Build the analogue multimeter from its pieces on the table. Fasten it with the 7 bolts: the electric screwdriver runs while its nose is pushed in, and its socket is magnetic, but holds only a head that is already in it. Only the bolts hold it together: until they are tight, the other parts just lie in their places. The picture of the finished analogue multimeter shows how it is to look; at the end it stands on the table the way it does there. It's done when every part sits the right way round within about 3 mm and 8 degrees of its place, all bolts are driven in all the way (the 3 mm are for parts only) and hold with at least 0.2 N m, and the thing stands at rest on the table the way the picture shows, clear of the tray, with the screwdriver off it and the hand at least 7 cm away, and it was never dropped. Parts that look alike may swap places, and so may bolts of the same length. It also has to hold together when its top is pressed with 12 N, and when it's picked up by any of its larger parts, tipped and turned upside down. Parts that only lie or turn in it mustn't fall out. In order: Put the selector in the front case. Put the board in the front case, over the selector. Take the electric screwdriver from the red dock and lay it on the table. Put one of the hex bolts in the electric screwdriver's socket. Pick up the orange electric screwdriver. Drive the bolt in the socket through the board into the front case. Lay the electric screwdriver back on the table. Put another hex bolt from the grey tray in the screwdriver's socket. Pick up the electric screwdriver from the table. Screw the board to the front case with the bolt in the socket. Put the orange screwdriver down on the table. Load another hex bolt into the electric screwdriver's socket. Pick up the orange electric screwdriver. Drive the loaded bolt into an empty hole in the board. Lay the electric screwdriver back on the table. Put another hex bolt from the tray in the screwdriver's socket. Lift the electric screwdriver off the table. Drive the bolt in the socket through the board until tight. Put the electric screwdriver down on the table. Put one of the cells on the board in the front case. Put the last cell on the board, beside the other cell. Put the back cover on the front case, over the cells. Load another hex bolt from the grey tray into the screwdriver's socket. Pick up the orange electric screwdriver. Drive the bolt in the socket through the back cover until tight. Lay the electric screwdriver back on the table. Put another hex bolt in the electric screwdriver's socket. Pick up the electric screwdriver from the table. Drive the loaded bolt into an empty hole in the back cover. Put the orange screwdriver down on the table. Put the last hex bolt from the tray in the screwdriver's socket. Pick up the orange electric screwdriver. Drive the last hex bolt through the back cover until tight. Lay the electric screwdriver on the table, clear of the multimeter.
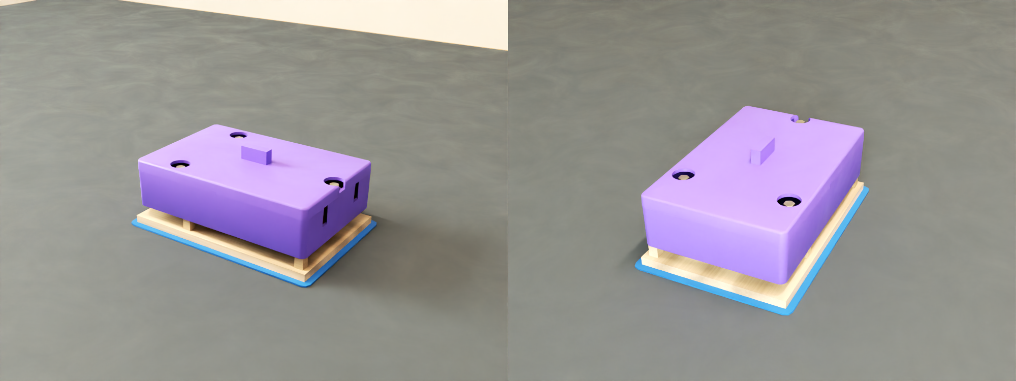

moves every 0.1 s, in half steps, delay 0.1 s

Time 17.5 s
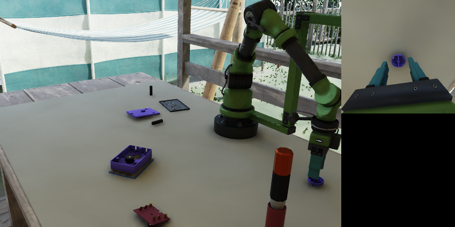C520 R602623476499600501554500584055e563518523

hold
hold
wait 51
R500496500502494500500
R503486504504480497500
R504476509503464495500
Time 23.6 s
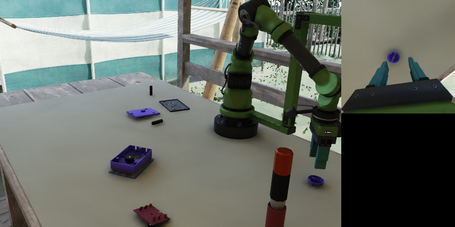C520 R602616479501600505510495599055e559516526

R498494502495434515500
R495504497494434518500
R496516493492436520500
R495526487488438521500
R496532482486440519500
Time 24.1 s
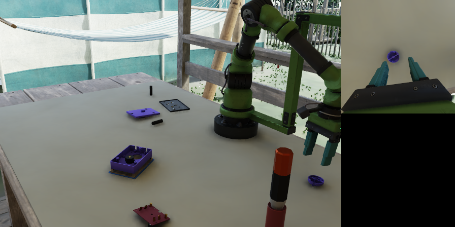C520 R601615479486599497451496587055e562516526

R498536482485446517500e506514482
R498536480484456512500e497518478
R500534482487468507500
R501530487492480502500
R503528493496490501500e499516484
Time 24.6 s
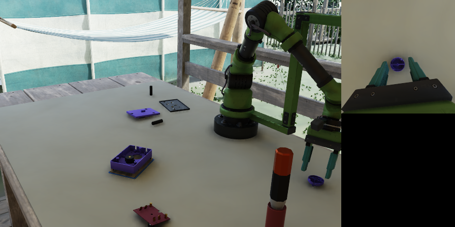C520 R601625474479595475418496557055e564520521

R502522498
hold
hold
R500500500
hold
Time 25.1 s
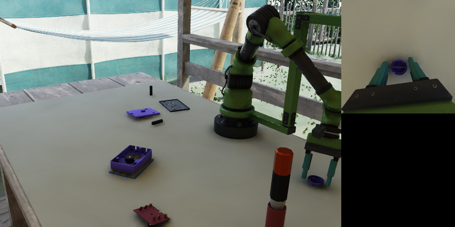C520 R601629473480594473416497553055e565522519

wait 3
R500500498500500500460
R500500498500500500460
R500500500500500500460
hold
hold
R500500500500500500460
R500500500500500500490
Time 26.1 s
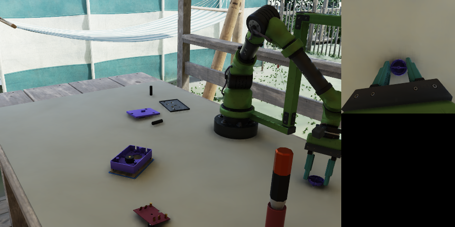C520 R601629473480594473416497553043e565522519

R500500500500500500490
R500500500500500500490
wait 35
R498490500500502500500
R495468497500504500500
R480456492500512498500
R454462485501528496500
R428472478503544495500
R408478472503552495500
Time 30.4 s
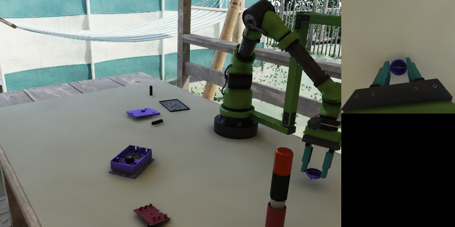C520 R596622471478594475422498562043e561518523

R398482472503558495500
R395486477503562495500
R398490483504562497500e461506500
R403494488504562497500
R404494492502562498500
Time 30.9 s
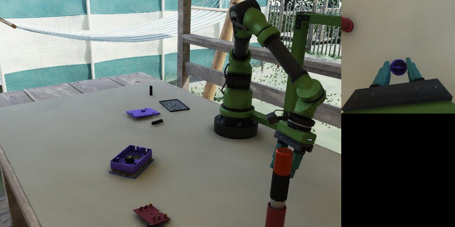C520 R570617465474596492465499594043e551518524

R398492499502562498500
R395492508502562498500
R397494514502562500500
R397496517504562499500
R396496520504562499500
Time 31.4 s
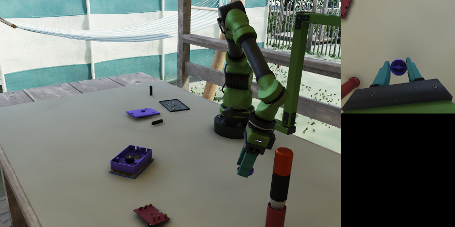C520 R543615466476597508522497597043e542519526

R399496525502562502500
R403498535503560504500
R405500543505560503500
R408500548504560501500
R410500550504560501500
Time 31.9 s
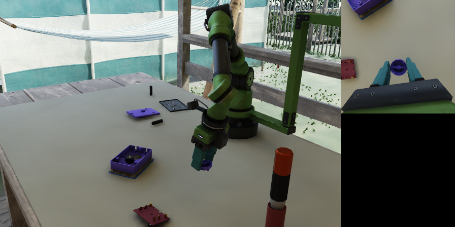C520 R516615474485596523572495569043e534521528

R412500549505560503500
R413500553507560503500
R416500558507560503500
R419502564507560503500
R424506567509558504500
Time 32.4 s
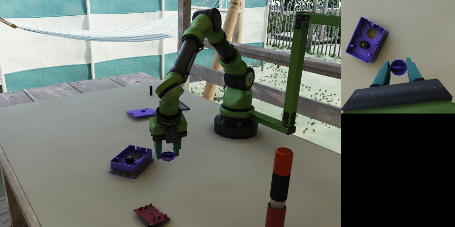C520 R493614488499594533598494519043e524524531

R431510570509556504500
R439512568509554502500e460518523
R448512562507548503500
R461516549507536503500
R476514532504522501500
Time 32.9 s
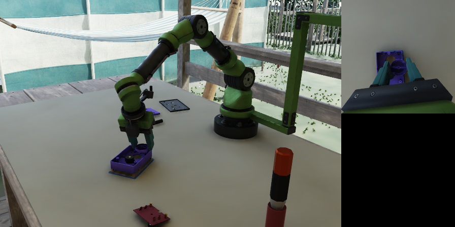C520 R475617506515592536595497468043e514529536

hold
R498500502500502500500
R500500500
hold
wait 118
R500502500502500500500
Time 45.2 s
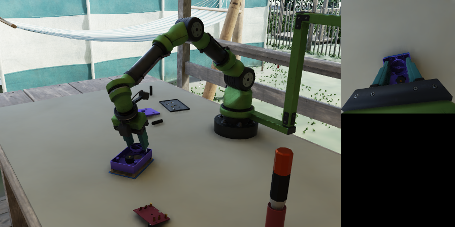C520 R472619510519591537591498458043e512531537

R498506498504498497500
R498508498505498497500
R496510501505498497500
R498510500505498497500
R498512498504498497500
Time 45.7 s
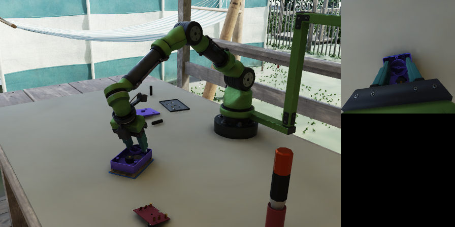C520 R472621510520589541591498460043e510534534

R498510498504498497500
R498508500504498497500
R498508502
R500510502502498500500
R500508502
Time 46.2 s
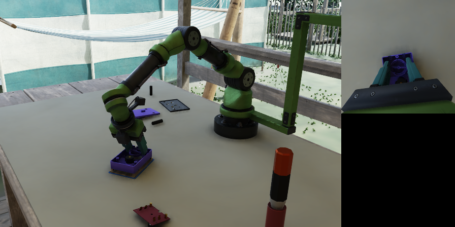C520 R471623510521588543592497461043e509537533

R502506500
R500506500
R500506500
R498504500
R498504498498500500500
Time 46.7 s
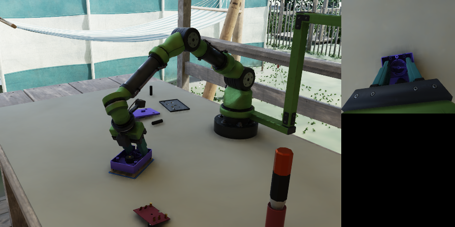C520 R471625510521587544592497461043e509538532

R499502496490502500500
R500504498482502500500
R502504498477502499500
R502504498477500499500
R504502497484500499500
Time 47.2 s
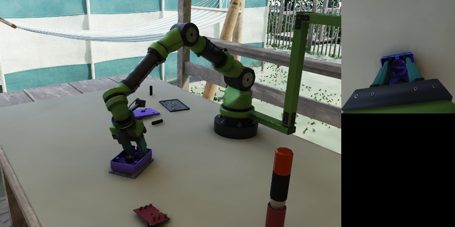C520 R471626511523592532592491461043e508535537

R504504497490500502500
R502504498494500501500
R498502500
R498504500501500504500
R498506500506500509500
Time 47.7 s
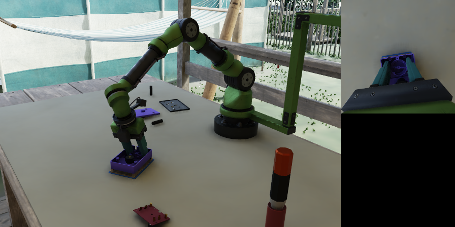C520 R471626511522594526592490461043e508532540

R498508500506500511500
R498508500504500509500
R498510500503500505500
R498510500503500504500
hold
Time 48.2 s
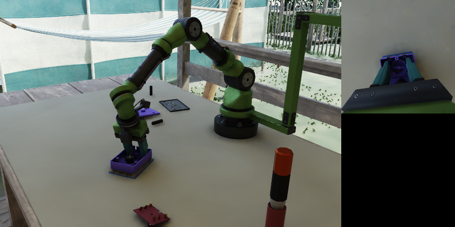C520 R472627511514594531592499461043e511531538

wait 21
R498510500500500500514
R498510500500500500505
hold
hold
hold
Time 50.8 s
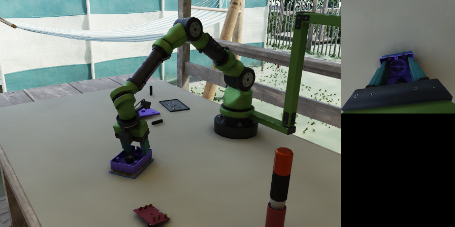C520 R472627510514594532592500461056e511531538

hold
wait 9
R500508502
R500500502
R500488502
R498476502
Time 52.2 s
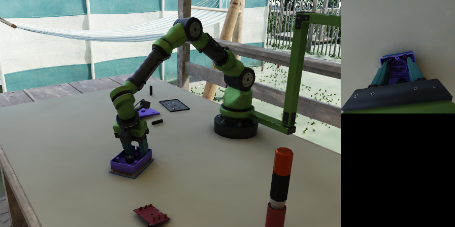C520 R471626511514594532592499461048e511531538

R498472502
R500480502
R500492500
hold
hold
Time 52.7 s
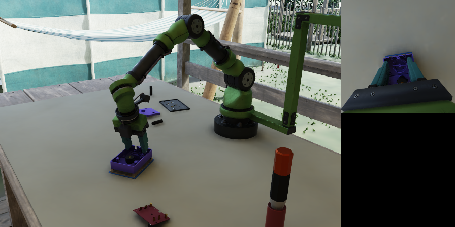C520 R471622511514594532592499461048e512529539

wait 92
R500494492498502502518
R499482474497504505500
R497474447494510509500
R494476424491516514500
R494484405487518517500
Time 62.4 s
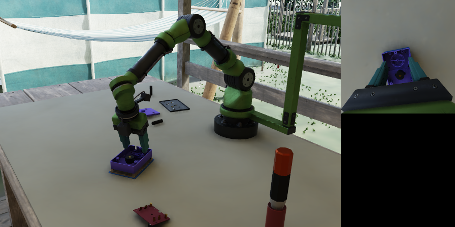C520 R471619505511595529591502458064e513529537

R500492394485518517500
R508494390483520518500
R512494393483520516500
R517496396482518514500
R521500397481518514500
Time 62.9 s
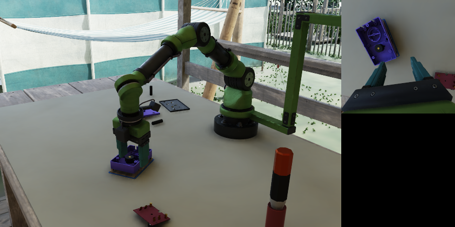C520 R471616478500599515581509441066e517534527

R525502397480518512500
R532504397480516510500
R537506402479516508500
R540508408479514506500
R540512418483512506500
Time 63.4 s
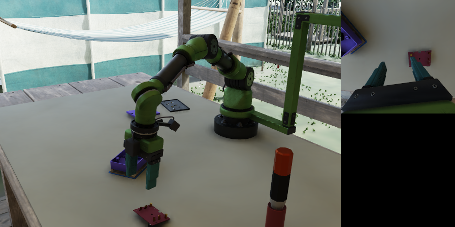C520 R479616450491600499569506428066e522541516

R532518438486508503500
R520518461490506502500
R508510482
hold
R498500500
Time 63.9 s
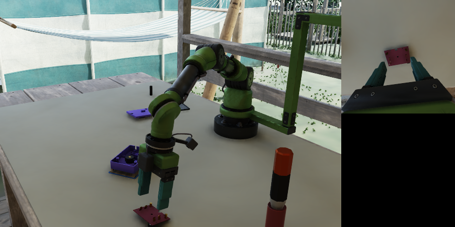C520 R486620436488599489564500423066e526547511

hold
hold
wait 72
R500504500
R498512498500498500500
R495520497
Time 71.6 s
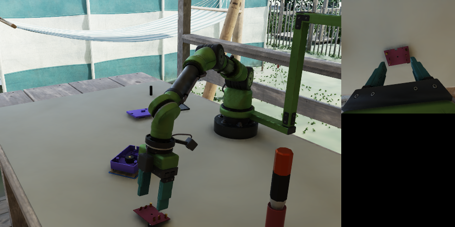C520 R486621436488599489564500423066e526547511

R495524495500498500500
R495524495
R497524495
R497520496
R500510498
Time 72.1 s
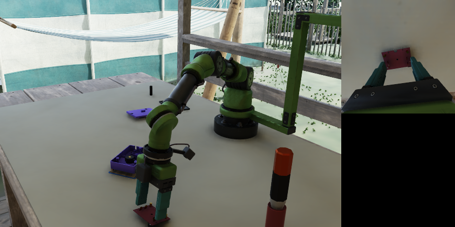C520 R485627435488599489565500424066e525552509

hold
R500500500500500500460
R500500500500498500460
R500500500500500500460
R500500500500500500460
R500500500500500500490
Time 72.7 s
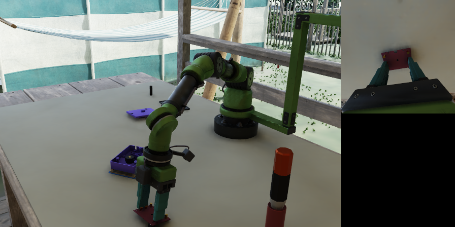C520 R485627435488599489565500424052e525553509

R500500500500500500490
R500500500500500500490
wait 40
R498488502
R497468505
R488456521502496500500
R477456546504492499500
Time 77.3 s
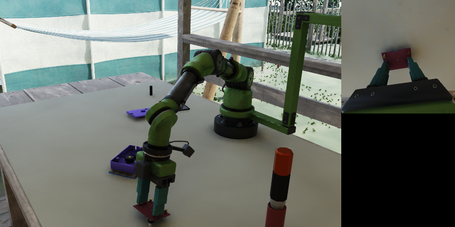C520 R484623435488599489565500424052e525551510

R469462568506488499500
R466468583508486498500e477440554
R466476591508484498500
R467480595507484496500
R469484594507484496500
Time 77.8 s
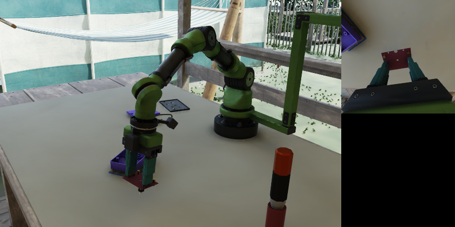C520 R476615456490599493574503433052e520536522

R470488592507484494500
R474490591507482494500
R481492594507482494500
R488496597507482494500
R492500600505482495500
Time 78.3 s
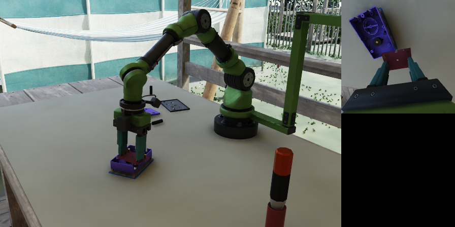C520 R469612481495600497584502446052e517525537

R498504597505482495500
R505506591505484493500
R505512573503486495500
R502520551501490496500
R500518529502494498500
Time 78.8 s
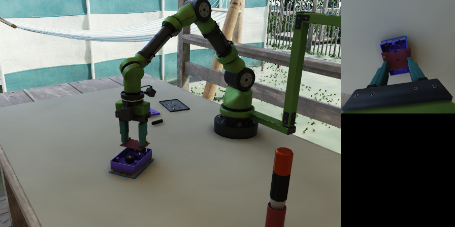C520 R469614504500600499591500460052e518518550

R501510512
hold
hold
hold
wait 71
R498504500504500497500
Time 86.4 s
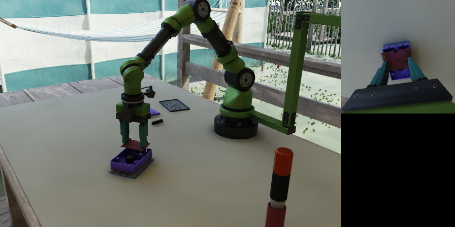C520 R469615507501600500592499461052e518518552

R498510498507500496500
R500512500507500496500
R500512502508500498500
R500510500508500498500
R502510500509502496500
